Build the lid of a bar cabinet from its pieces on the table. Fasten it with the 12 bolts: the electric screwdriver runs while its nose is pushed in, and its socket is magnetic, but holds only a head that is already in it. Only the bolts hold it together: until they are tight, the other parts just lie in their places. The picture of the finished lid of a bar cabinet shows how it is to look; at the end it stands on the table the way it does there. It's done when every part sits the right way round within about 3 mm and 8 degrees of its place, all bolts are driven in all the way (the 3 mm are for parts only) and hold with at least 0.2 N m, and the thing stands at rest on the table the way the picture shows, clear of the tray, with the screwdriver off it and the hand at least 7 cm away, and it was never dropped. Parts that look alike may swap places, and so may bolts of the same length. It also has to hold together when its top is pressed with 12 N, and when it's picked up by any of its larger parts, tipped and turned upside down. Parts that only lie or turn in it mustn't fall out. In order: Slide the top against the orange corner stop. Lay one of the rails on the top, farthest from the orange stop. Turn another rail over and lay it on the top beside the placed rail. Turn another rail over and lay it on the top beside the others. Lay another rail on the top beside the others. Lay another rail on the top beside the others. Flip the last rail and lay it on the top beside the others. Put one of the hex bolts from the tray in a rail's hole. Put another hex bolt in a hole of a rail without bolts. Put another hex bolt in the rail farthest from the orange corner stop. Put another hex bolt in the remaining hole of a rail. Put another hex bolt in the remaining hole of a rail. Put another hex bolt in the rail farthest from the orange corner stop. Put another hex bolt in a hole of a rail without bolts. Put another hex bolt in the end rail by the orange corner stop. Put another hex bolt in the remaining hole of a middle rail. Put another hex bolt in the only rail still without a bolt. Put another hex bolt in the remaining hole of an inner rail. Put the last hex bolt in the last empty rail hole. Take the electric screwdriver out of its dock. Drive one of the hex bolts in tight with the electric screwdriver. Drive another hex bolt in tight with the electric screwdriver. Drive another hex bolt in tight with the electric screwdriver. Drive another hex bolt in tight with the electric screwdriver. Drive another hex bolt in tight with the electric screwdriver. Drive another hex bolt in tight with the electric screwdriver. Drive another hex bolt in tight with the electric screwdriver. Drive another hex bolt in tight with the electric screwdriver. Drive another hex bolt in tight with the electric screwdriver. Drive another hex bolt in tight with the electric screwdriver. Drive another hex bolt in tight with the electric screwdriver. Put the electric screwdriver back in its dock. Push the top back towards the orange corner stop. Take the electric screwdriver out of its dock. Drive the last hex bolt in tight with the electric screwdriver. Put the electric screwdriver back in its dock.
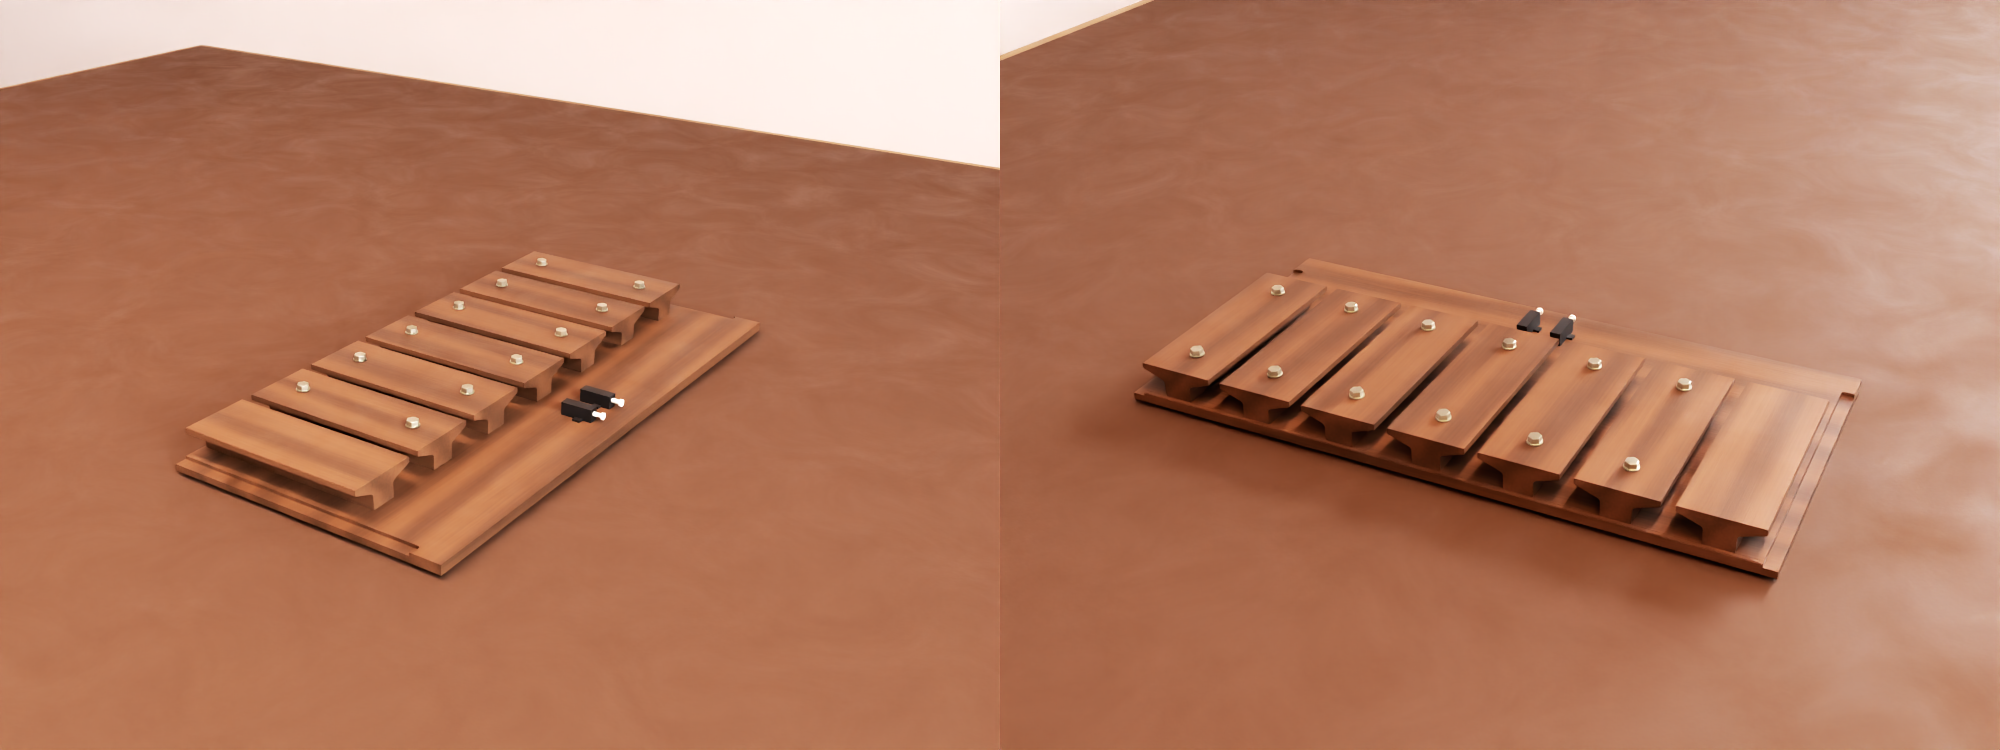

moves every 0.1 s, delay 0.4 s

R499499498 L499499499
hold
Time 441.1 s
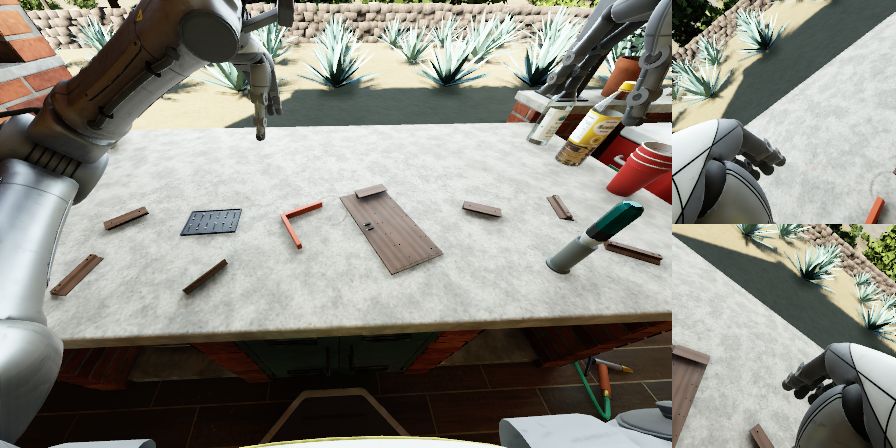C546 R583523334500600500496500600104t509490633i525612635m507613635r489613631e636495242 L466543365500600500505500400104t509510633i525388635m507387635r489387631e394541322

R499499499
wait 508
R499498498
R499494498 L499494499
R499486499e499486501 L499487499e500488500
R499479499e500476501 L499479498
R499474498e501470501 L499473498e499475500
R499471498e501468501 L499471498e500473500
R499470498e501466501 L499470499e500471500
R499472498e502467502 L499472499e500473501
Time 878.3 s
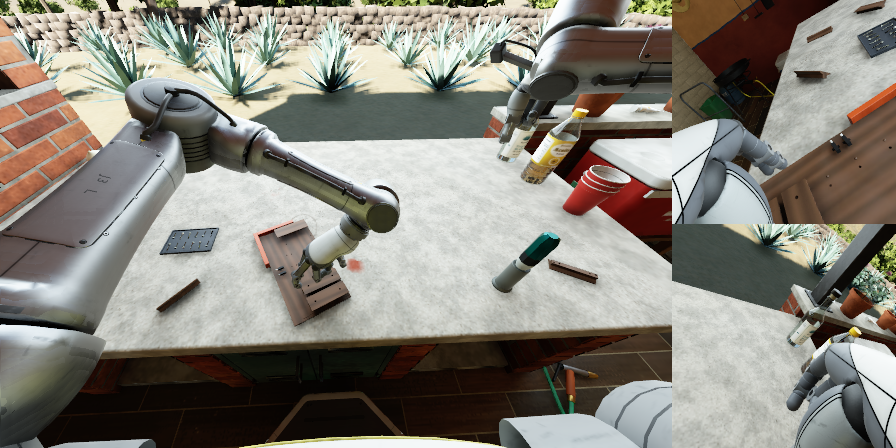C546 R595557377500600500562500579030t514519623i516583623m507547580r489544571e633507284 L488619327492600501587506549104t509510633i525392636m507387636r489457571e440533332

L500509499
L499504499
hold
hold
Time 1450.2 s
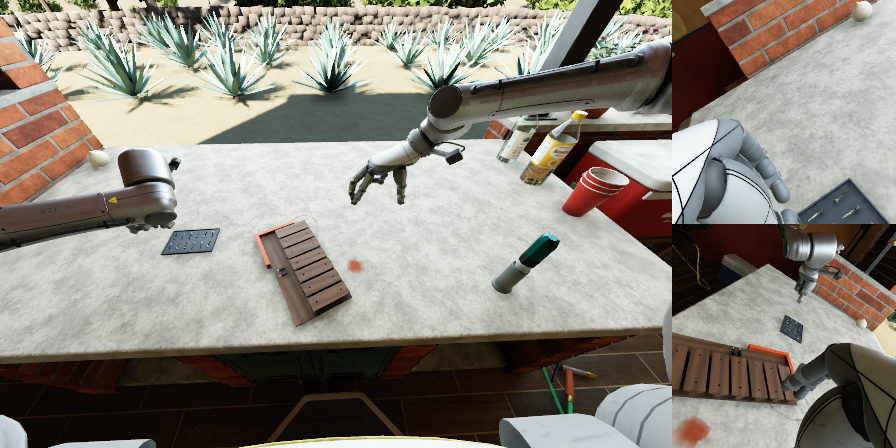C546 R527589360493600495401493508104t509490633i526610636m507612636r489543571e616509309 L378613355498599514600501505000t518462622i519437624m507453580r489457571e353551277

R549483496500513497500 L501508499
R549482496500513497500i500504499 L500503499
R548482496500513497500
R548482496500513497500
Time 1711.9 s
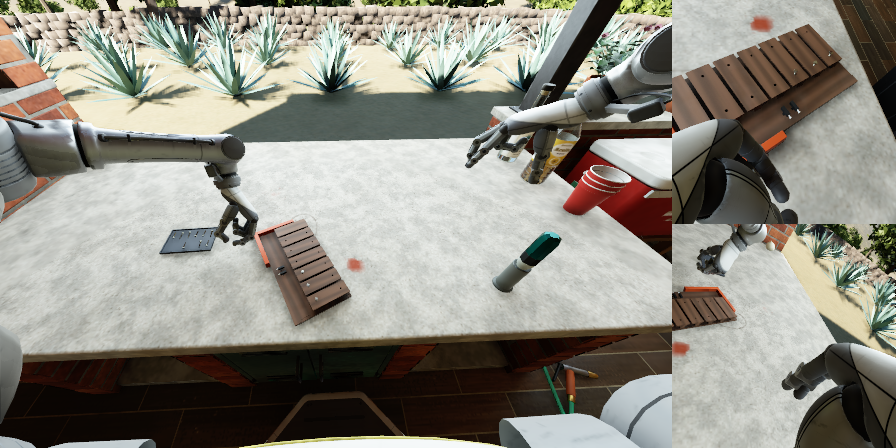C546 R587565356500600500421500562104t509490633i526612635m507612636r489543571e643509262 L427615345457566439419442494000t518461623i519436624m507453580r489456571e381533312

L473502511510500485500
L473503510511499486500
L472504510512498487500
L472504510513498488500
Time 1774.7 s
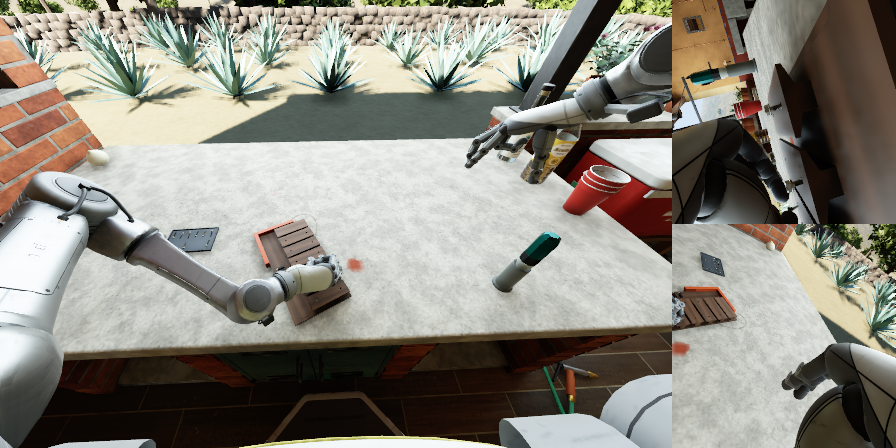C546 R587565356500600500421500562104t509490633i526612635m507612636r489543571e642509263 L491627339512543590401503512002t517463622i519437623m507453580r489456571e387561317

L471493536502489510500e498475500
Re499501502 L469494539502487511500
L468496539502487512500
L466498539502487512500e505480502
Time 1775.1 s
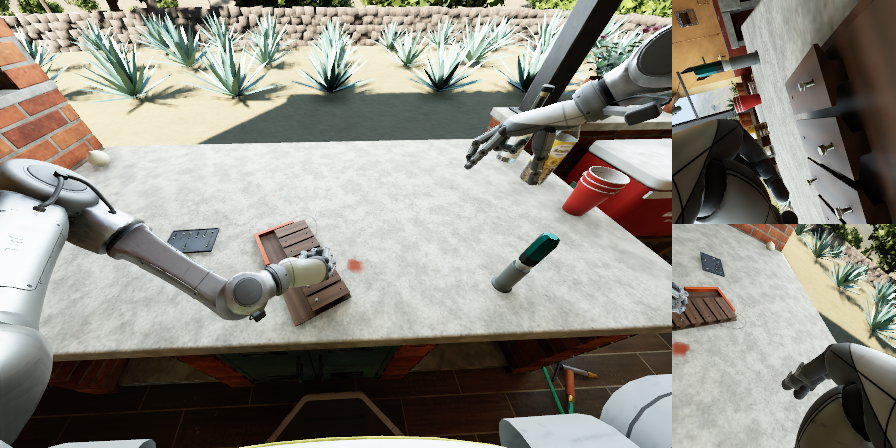C546 R587566356500600500421500561104t509490633i526612635m507612636r489543571e643509263 L485621342506542591400499508002t517463622i519437623m507453580r489456571e384554315

L464496540502486512500t500498500i500501500
L464497539501486512500t500495499i500504499m500500498r500500498e500493500
L462498537500486511500t501494498i501506498m500500496r500500497
L460498534499486511500t500501500i500499500m500500501r500500501
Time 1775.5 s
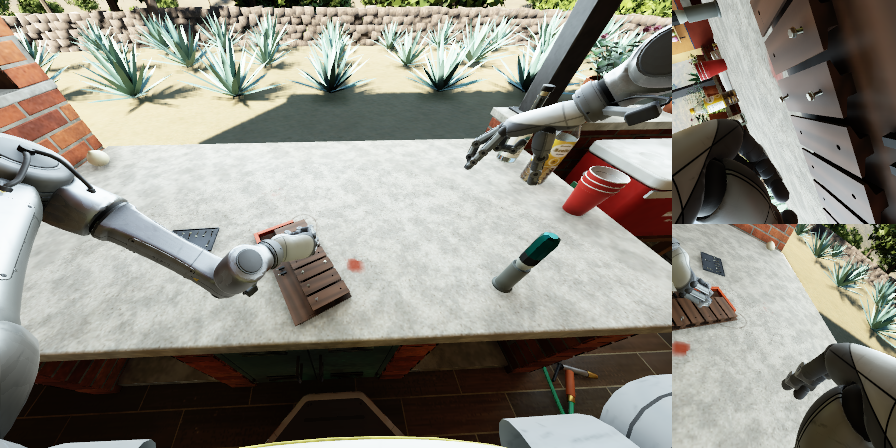C546 R587566356500600500421500562104t509490633i526612635m507612636r489543571e643509263 L471619358484539591402483490001t518462622i519437623m507453580r489456571e383543315

L460497531498486511500i499497501
L460496528497486511500i499498501
L458497525495486511500i500500501m500499501
L455497523494485511500e505492501
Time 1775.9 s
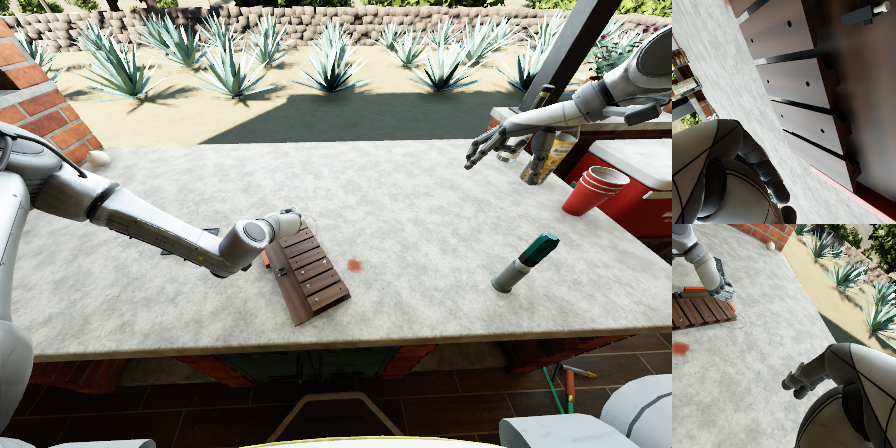C546 R587566356500600500421500561104t509490633i526612635m507612636r489543571e643509263 L453618376460533585411466470000t518458621i519440622m507453577r489456569e384539315

L452498521493485510500e499499499
L451500518491485509500
L450499515490486507500
L450499512489486506500
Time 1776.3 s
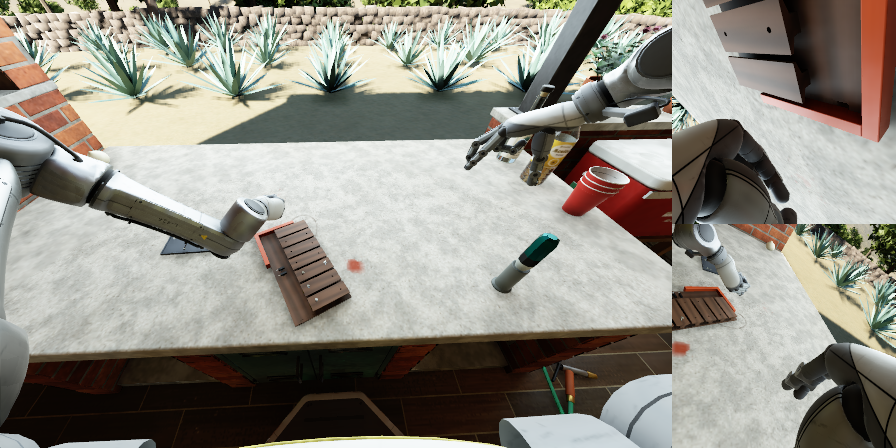C546 R587566356500600500421500562104t509490633i526612635m507612636r489543571e643509262 L434617388438528573425451456000t518461622i519437624m507453580r489456571e385533315

L451497508488486505500e498500498
L452497504487487503500
L454499499485488501500
L458500496485488500500
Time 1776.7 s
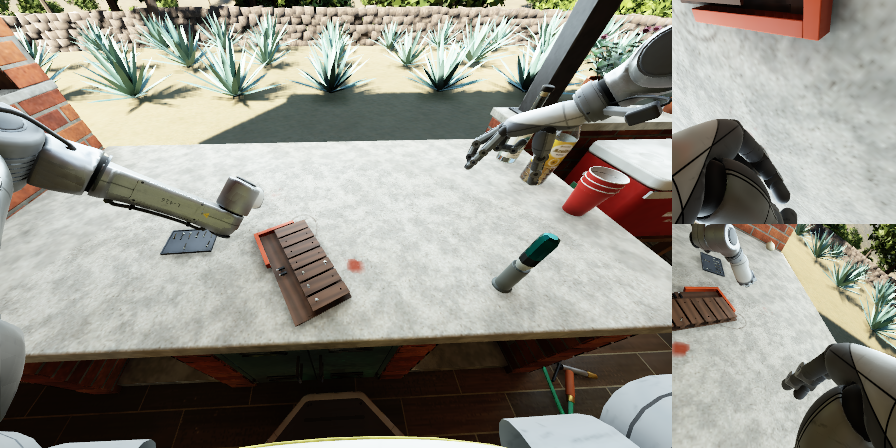C546 R587566356500600500421500561104t509490633i526612635m507612636r489543571e643509262 L413616396420526554444435449000t518461622i519437624m507453580r489456571e385530315

L462500493485489498500
L465499490484490496500
L468499488484491494500
L471500487484492492500
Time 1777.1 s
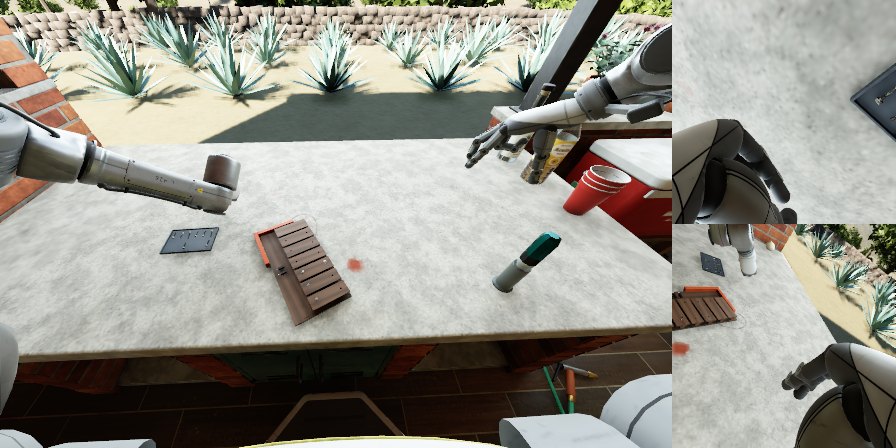C546 R587565356500600500421500562104t509490633i526612635m507612636r489543571e643509262 L391615397410531532457423453000t518461622i519437624m507453580r489456571e384528313

L475500486485493490500
L481500485486494488500
L485500484487495486500
L489499484489497485500
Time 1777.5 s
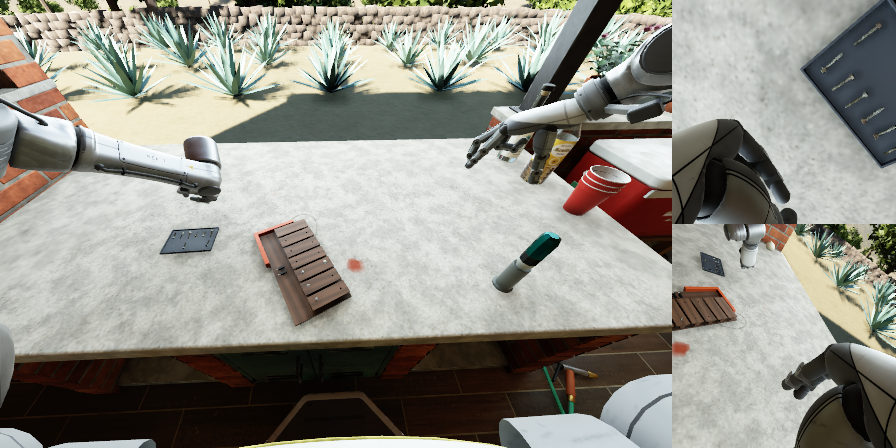C546 R587565356500600500421500562104t509490633i526612635m507612636r489543571e643509262 L376615392409540511459415466000t518461622i519437624m507453580r489456571e384526312

L491500485490498484500e496506498
L494501486491498483500
L497501488493499482500
L498502489494500482500
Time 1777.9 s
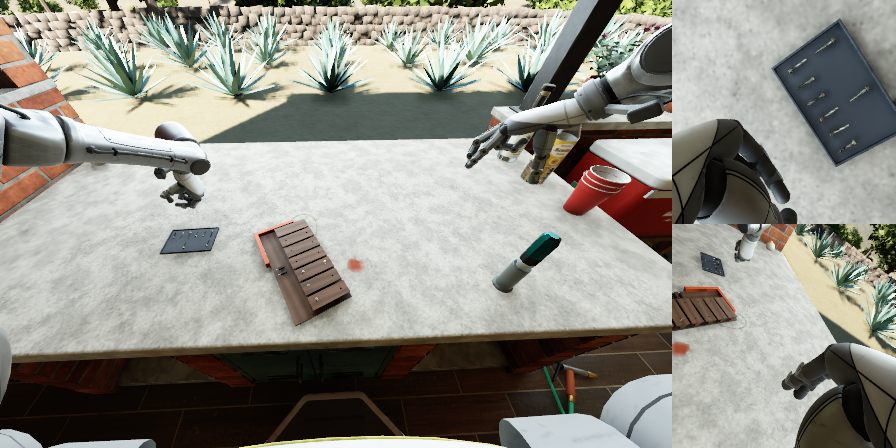C546 R587565356500600500421500562104t509490633i526612635m507612636r489543571e643509262 L368616385418556493446418480000t518461622i519437624m507453580r489456571e381527311

L500502490496500482500
L502503491497501481500
L502503493498501481500
L503503494499501481500
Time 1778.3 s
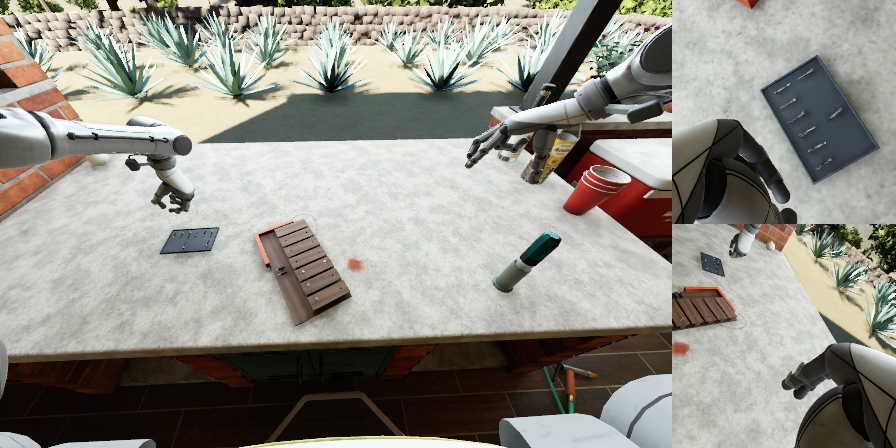C546 R587565356500600500421500562104t509490633i526612635m507612636r489543571e643509262 L366617379434574484427432489000t518461622i519437624m507453580r489456571e378529308

L505503494500502481500e501516503
Re499498504 L506504495500502481500
L507504496501501481500
L506507495501501482500
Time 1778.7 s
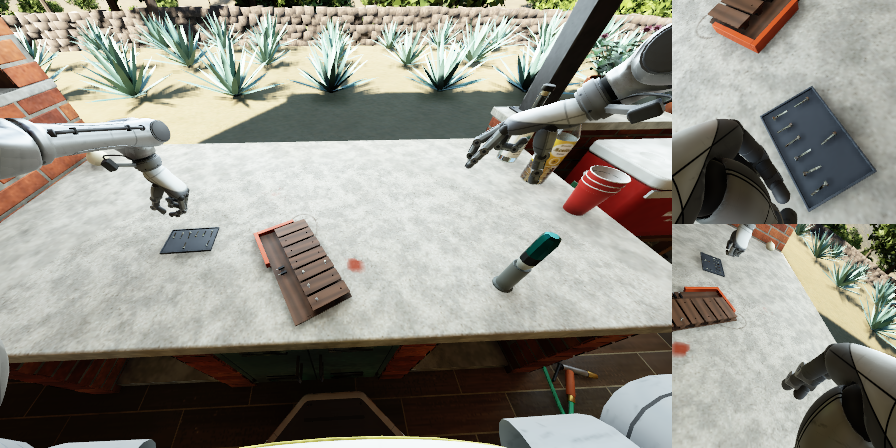C546 R587565356500600500421500562104t509490633i526612635m507612636r489543571e643509262 L368619376457588481411455493000t518461622i519437624m507453580r489456571e375535306

L505512495501502485500
L505515496501501489500
L503516497500500494500
L501514498500500497500
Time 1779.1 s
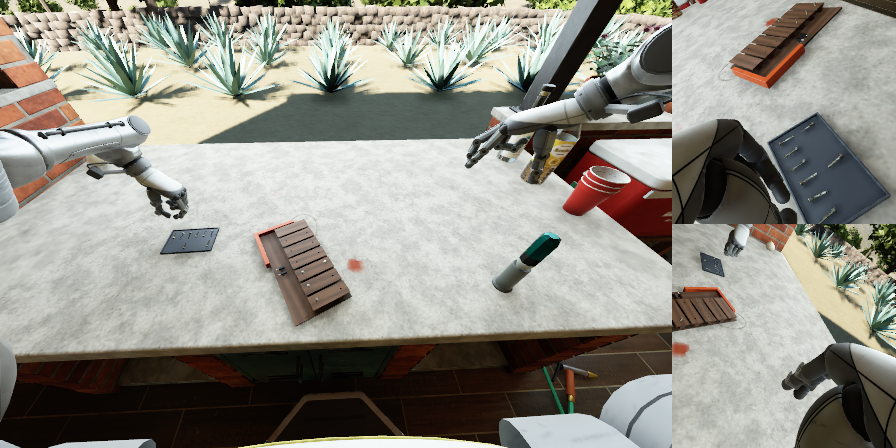C546 R587565356500600500421500562104t509490633i526612635m507612636r489543571e643509262 L371621375480596482402479495000t518461622i519437624m507453580r489456571e374541307

L500508498
hold
hold
hold
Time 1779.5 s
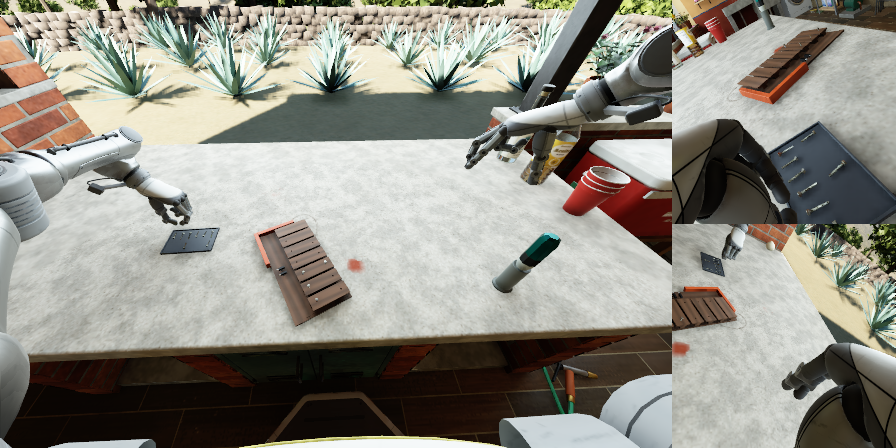C546 R587566356500600500421500562104t509490633i526612635m507612636r489543571e643509262 L374627373500599484400499497000t518461622i519437624m507453580r489456571e376550309

hold
hold
hold
hold
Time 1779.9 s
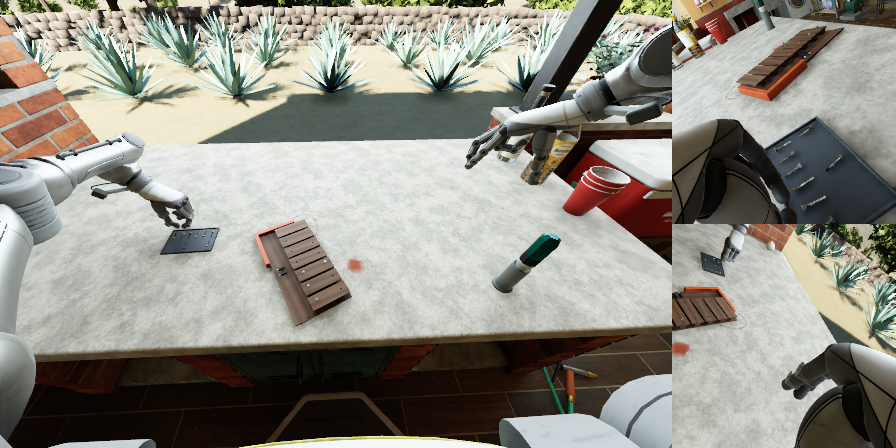C546 R587566356500600500421500562104t509490633i526612635m507612636r489543571e643509262 L374630373501599484400501497000t518461622i519437624m507453580r489456571e377553309

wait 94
L501500497
L502501495
L502503491
L503507488500501501500
L502508489
L501506494
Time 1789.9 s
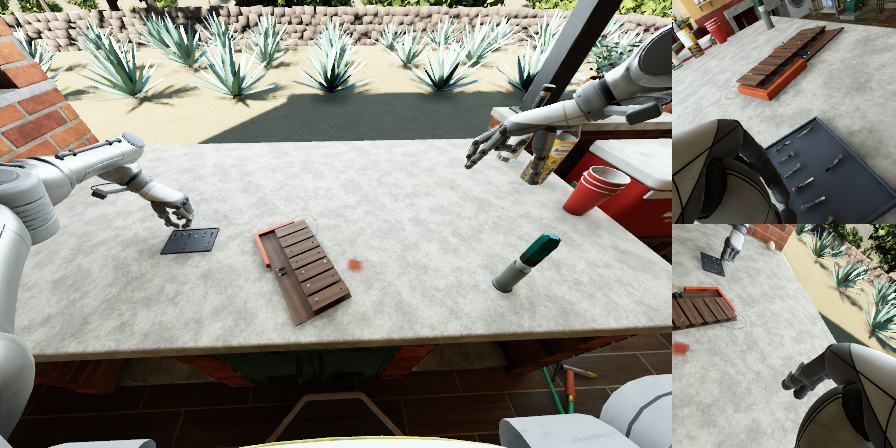C546 R587566356500600500421500562104t509490633i526612635m507612636r489543571e643509262 L374630373501599484400501497000t518461622i519437624m507453580r489456571e376552309

L500504497
L501503499
hold
L500500499
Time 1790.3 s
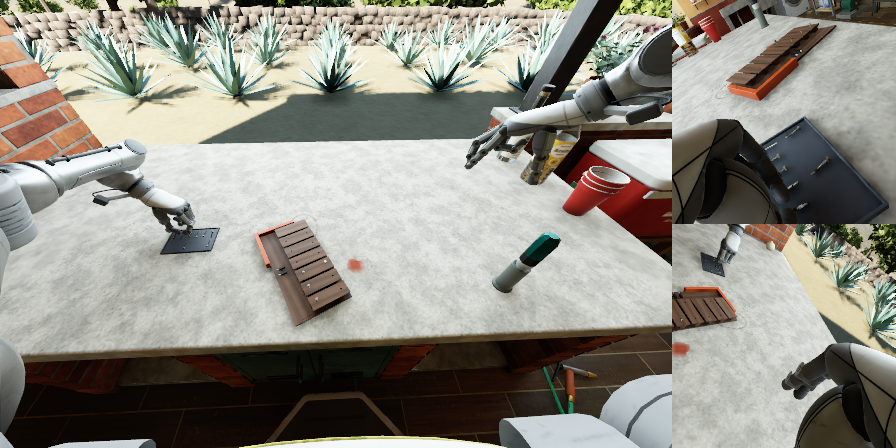C546 R587566356500600500421500561104t509490633i526612635m507612636r489543571e643509262 L375633369500599484400499498000t518461622i519437624m507453580r489456571e372551305

Lt500499500i500501500
L500500499t500496500i500505500
hold
Lt501496500i501505500
Lt500500501i500501500
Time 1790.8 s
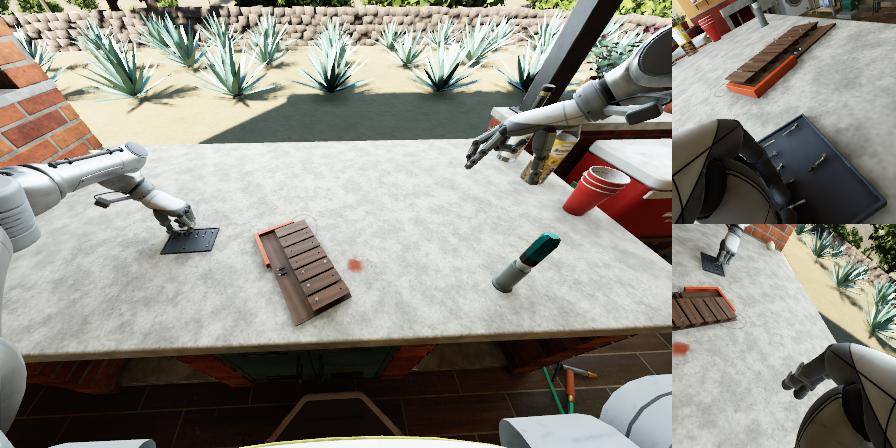C546 R587566356500600500421500562104t509490633i526612635m507612636r489543571e643509262 L375635369500599484400500498000t518461622i519438624m507453580r489456571e372552305

Lt500497499i500503499m500500498r500500498
Lm500500496r500500497
Lt500496499r500500497
Lt500497499m500500497r500500497
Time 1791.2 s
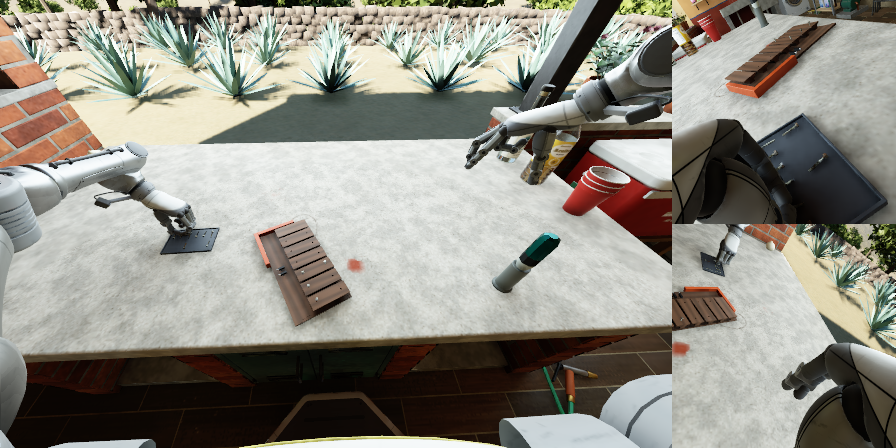C546 R587566356500600500421500562104t509490633i526612635m507612636r489543571e643509262 L375635369500599484400500498000t518457622i520443624m507453580r489456571e372553305

Lm500500497r500500497
Lm500500497r500499497
hold
hold
